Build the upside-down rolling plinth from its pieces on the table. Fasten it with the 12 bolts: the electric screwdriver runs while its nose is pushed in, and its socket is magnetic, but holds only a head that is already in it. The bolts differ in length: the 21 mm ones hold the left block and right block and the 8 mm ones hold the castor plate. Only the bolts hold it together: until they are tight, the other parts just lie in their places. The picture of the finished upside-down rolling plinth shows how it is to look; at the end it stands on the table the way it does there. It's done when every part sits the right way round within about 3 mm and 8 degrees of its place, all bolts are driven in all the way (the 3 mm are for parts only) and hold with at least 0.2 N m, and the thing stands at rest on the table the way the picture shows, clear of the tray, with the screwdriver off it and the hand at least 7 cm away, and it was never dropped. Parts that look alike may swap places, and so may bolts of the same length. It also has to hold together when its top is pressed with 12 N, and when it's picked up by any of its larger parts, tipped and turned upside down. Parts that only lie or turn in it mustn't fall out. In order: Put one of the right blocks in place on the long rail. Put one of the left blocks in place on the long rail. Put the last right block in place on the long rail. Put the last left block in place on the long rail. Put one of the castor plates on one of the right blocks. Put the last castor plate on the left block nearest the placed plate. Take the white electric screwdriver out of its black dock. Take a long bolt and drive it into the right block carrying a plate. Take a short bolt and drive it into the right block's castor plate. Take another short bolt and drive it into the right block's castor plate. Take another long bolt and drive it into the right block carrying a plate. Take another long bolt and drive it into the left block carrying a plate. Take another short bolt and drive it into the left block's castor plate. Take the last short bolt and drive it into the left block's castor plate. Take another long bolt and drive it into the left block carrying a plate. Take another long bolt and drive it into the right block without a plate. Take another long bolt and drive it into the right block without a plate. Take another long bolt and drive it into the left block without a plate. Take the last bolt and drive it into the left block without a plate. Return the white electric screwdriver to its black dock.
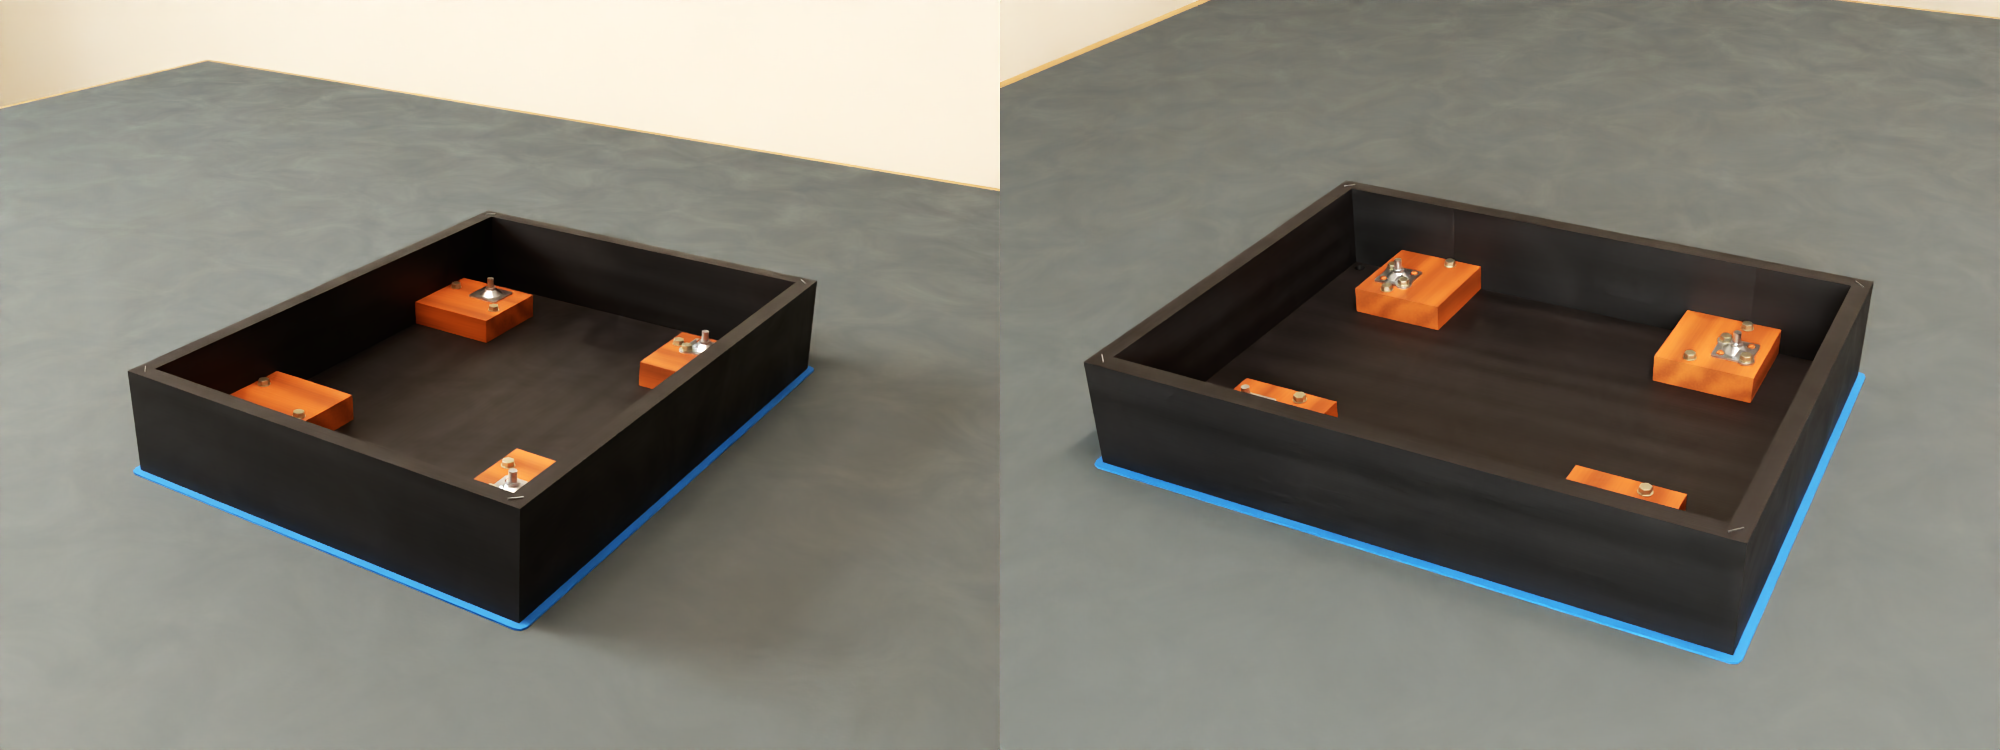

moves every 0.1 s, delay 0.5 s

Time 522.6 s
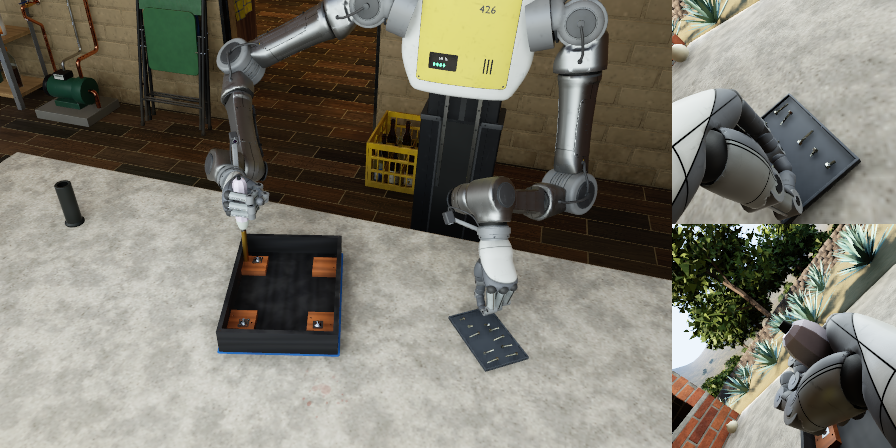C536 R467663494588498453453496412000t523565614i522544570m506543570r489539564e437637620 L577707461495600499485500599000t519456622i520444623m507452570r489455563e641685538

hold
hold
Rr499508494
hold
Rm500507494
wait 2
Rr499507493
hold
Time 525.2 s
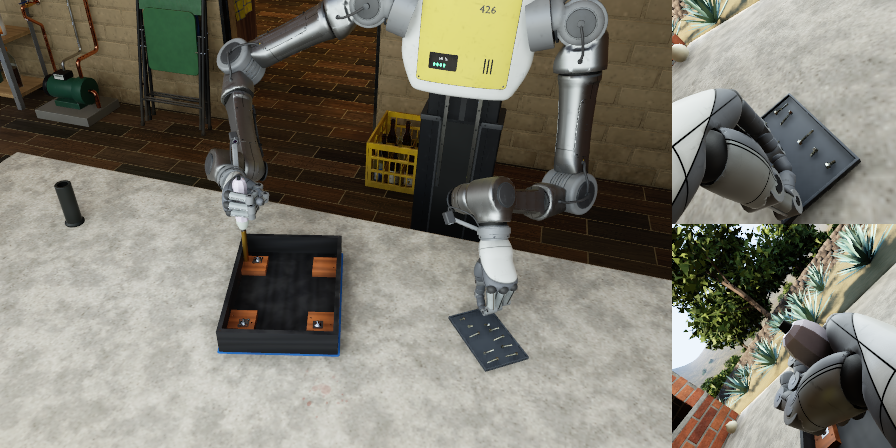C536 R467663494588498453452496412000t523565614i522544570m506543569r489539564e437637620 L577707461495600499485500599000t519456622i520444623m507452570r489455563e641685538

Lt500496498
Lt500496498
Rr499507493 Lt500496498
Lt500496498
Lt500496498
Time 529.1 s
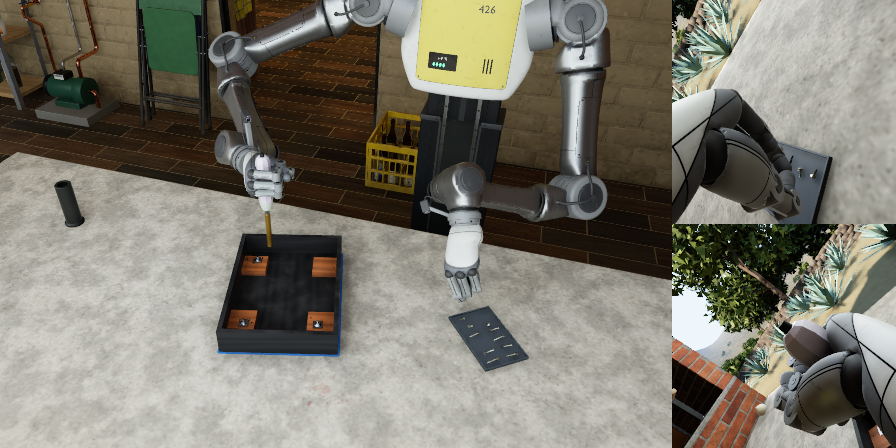C536 R486645488595495468468497405000t523565614i522544570m506543570r489539565e434631611 L566700463535592482540502591000t519456622i520444623m507452570r489455563e638677521

R554488484500487502500 L486498506485526489500t500496499e512487483
R554488484500487502500 L487499506483525491500t500496499
R554488483500487502500i501506493 L488500505482525493500t500497498
R555488484500487502500 L489500505482526494500t500497498e518484484
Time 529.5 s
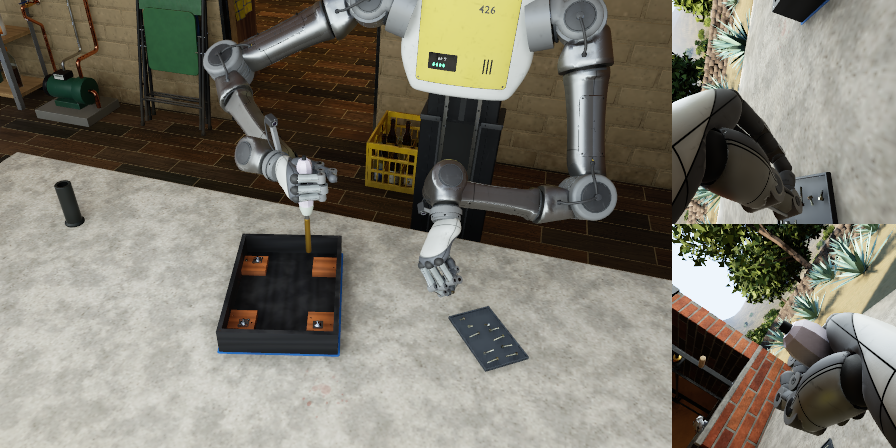C536 R509640481599495487487497401000t523565614i522544570m505543570r489539565e434630593 L558698464543576452572503569000t519456621i520444623m507452570r489455563e641672513

R555487484500487502500 L489499504481526496500t500497498
R553488484500487502500m501507495 L489499501481526498500t499496499
R548489485500488502500 L490500497483523499500t499496499
R539492488500491501500 L494500488490515500500t499496499e508483486
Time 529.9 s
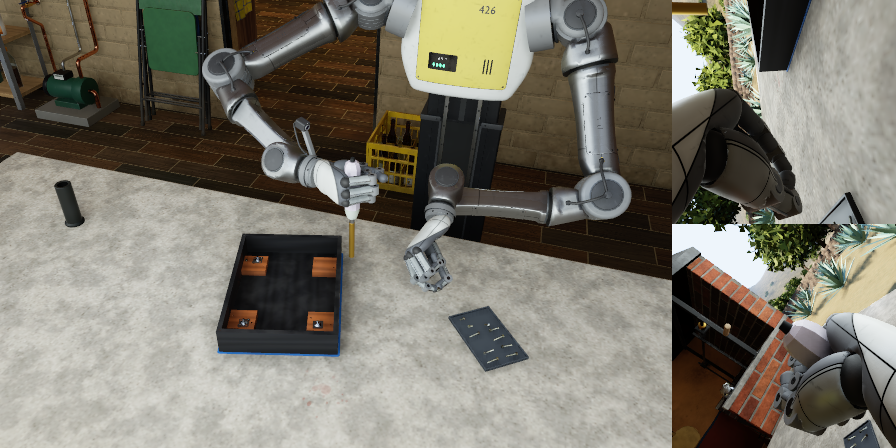C536 R531636475600495506506497400000t523565614i522544570m505543569r489539564e438627572 L552697464529554421593504537000t519456622i520444623m507452570r489455563e646667507

R527494492500494501500 L497499484t499497498
R513496497 L498498489500502501500t499497498
Lt499497498
Lt499496498
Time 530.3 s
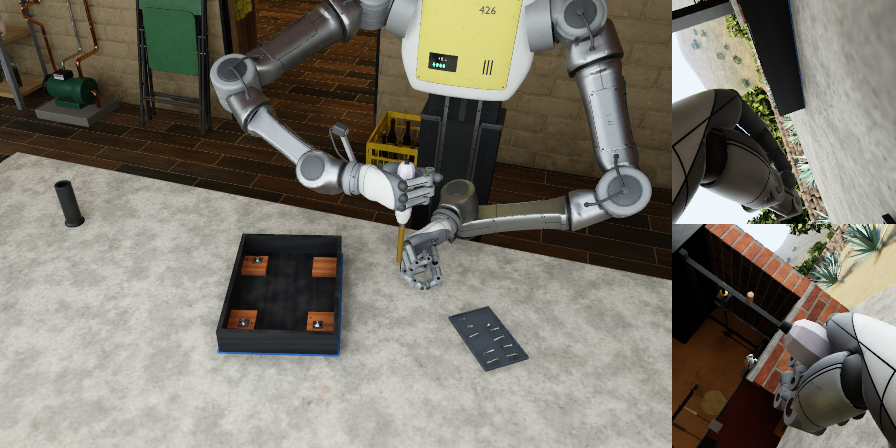C536 R553631469597495525525497403000t523565614i522544570m506543570r489539564e448622550 L545696464500528404600503501000t519456622i520444623m507452570r489455563e653660501

Lt499496498
R500499501499500501500 Lt499496499
Rm499507494 Lt499496499
R501499501 Lt499496498
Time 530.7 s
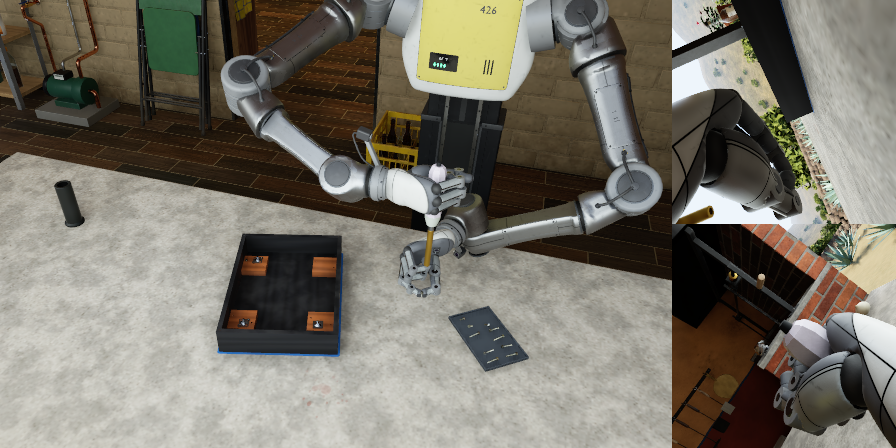C536 R560630467595495531531498405000t523565614i522544570m506543570r489539564e452620543 L544696459494526404600504495000t519456622i520444623m507452570r489455563e654657498

Lt499497498
Lt499497498
Lt499497498
Lt499496498
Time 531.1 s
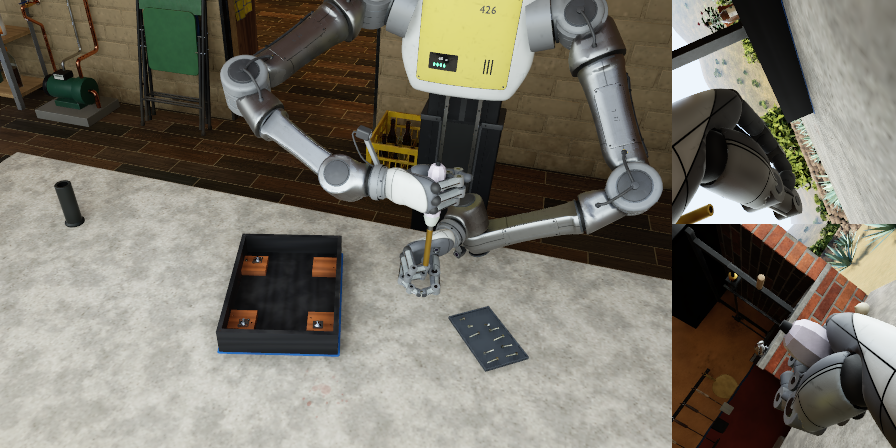C536 R559630467595496531530497405000t523565614i522544570m506543570r489539564e452620543 L544696459494526404600504495000t519456622i520444623m507452570r489455563e654657498

Lt499496499
Lt499496499i500502500
Lt499496498
Rm500507495 Lt500496498i501503499
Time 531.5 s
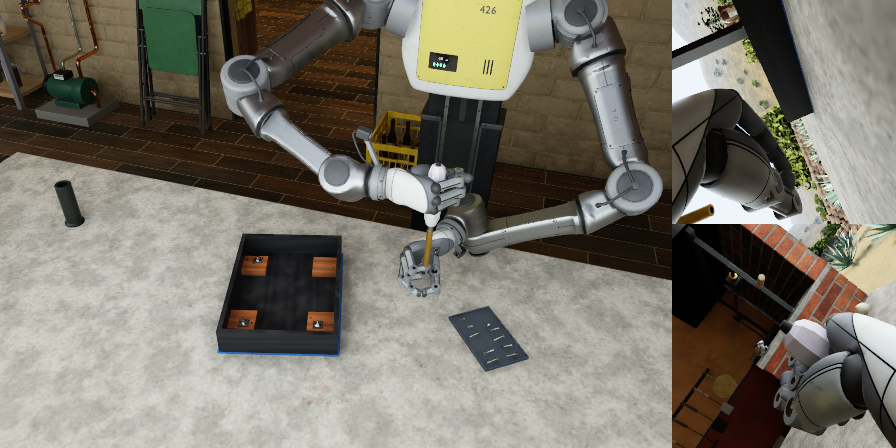C536 R560630467595496530530497405000t523565614i522544570m505543569r489539564e452620543 L544696459494526404600504495000t519456622i520444623m507452570r489455563e654657498

Lt500496498i501504499
Lt500496499i501504498
Lt499497499
Rm501507494 Lt499497499
Lt499497499
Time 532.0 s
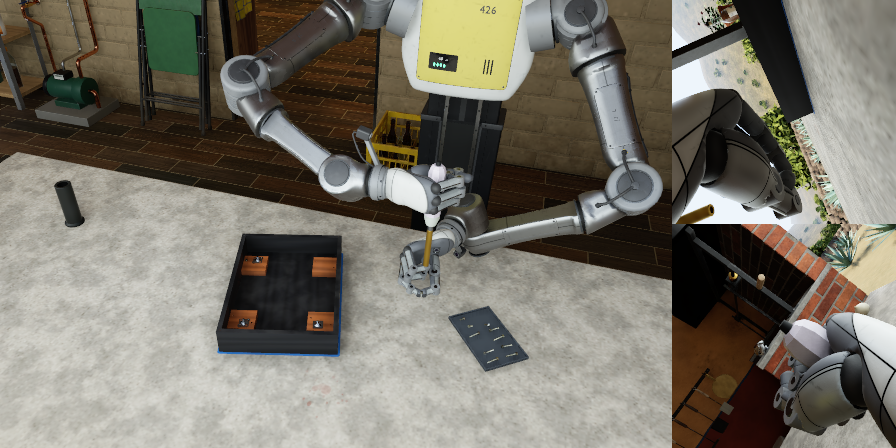C536 R560630467595496530530497405000t523565614i522544570m505543569r489539564e452620543 L544696459494526404600504495000t519456622i520444623m507452570r489455563e654657498

Lt499497499
Lt499497499
Lt499497499i500505497
Lt499497499
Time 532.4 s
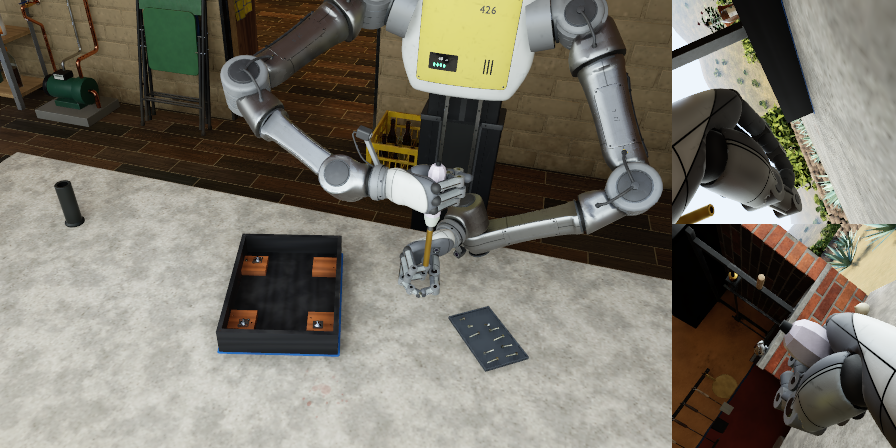C536 R560630467595496530530497405000t523565614i522544570m506543570r489539564e452620543 L544696459494526404600504495000t519455621i520444624m507452570r489455563e654657498

Lt499497499
Rm499507495r500507493 Lt499497499i501505497
Lt499498499
Lt499498499
Lt499498499
Ri500507493 Lt499497500
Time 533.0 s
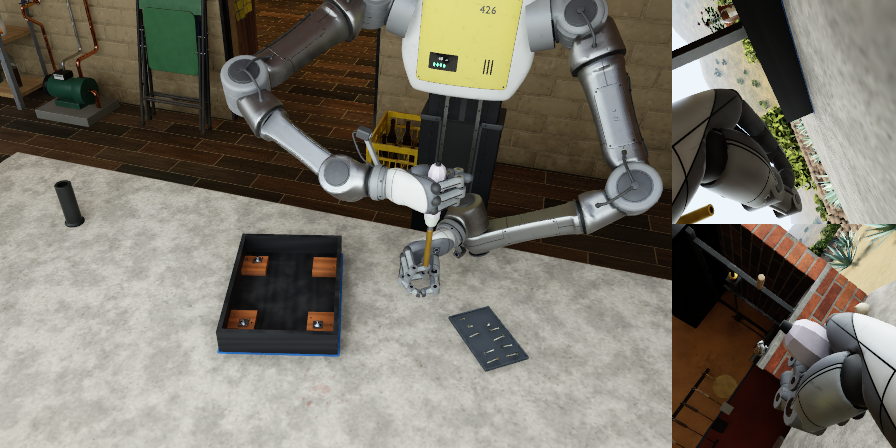C536 R560630467595496530530497405000t523565614i522544570m506543569r489539564e452620543 L544696459494526404600504495000t519455621i519443624m507452570r489455563e654657498

Lt499497500
Rm500507494 Lt499497500i501505497
Lt499498499
Lt499498499
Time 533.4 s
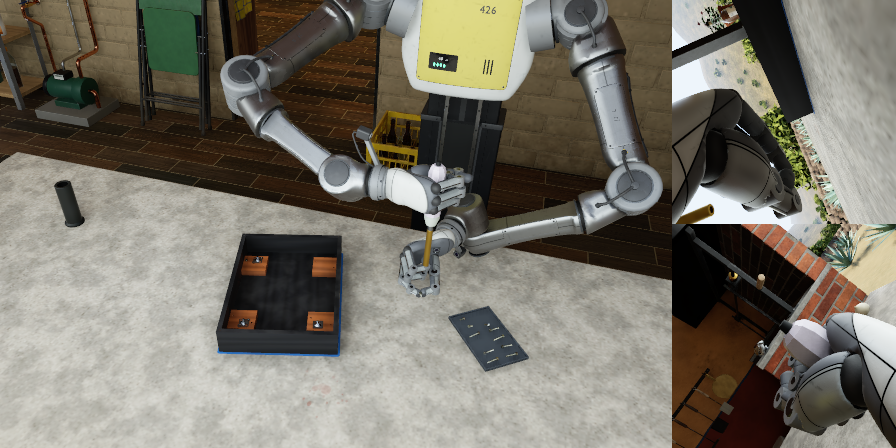C536 R560630467595496530530497405000t523565614i522544570m506543570r490539564e452620543 L544696459494526404600504495000t519455621i520444624m507452570r489455563e654657498

Lt499498500
Lt499497500
Lt499497500
Ri501506493r499507493 Lt499497499
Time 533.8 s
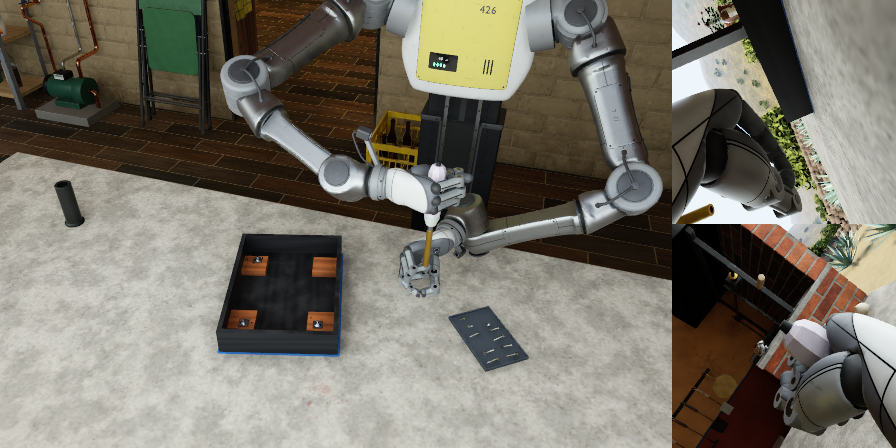C536 R560630467595496530530497405000t523565614i522544570m506543570r490539565e452620543 L544696459494526404600504495000t519455622i519443624m507452570r489455563e654657498

Lt499497498
Lt499496498
Lt499496498
Lt499496498
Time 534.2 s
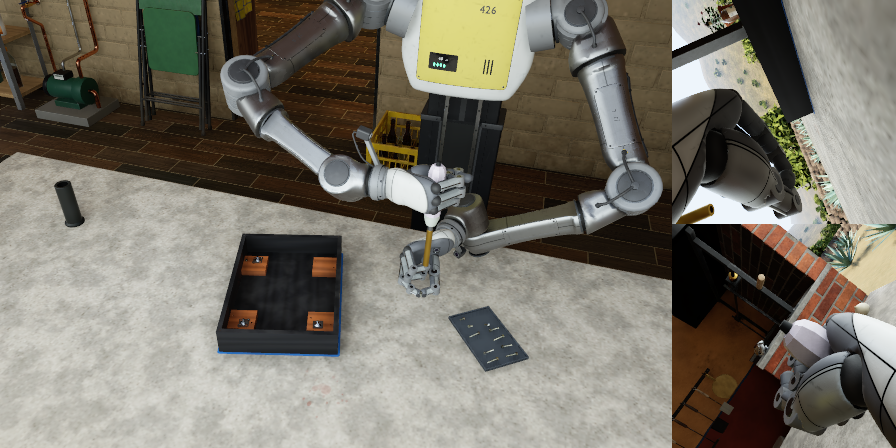C536 R560630467595496530530497405000t523565614i522544570m506543569r490539564e452620543 L544696459494526404600504495000t519456622i520444624m507452570r489455563e654657498

Lt499496498
Rm501507494 Lt499496498
Lt499496498
Lt499496498
